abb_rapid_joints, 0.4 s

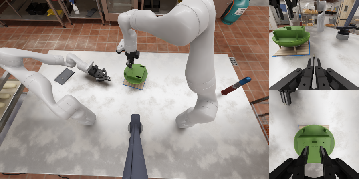R joints 60 35 22 84 -14 64 39, 415 40 181, 0 -1 -100, 96 -28 0, 31. L joints -55 83 -50 103 -4 62 128, 360 224 66, -34 -91 -25, -94 35 1, 2. Camera -98 2 805, 44 1 -90, 3 -100 0
T_ROB_R: MoveAbsJ [59.8,34.8,22.3,84.1,-13.5,64.0,38.7], vmax, fine, tool0;
T_ROB_R: g_MoveTo 30.8;
T_ROB_L: MoveAbsJ [-55.1,82.8,-49.8,102.6,-3.8,61.7,128.2], vmax, fine, tool0;
T_ROB_L: g_MoveTo 1.5;

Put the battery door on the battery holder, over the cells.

T_ROB_R: MoveAbsJ [59.5,33.3,22.5,83.2,-12.8,66.4,38.6], vmax, fine, tool0;
T_ROB_R: g_MoveTo 59.8;
T_ROB_L: g_MoveTo 0.0;
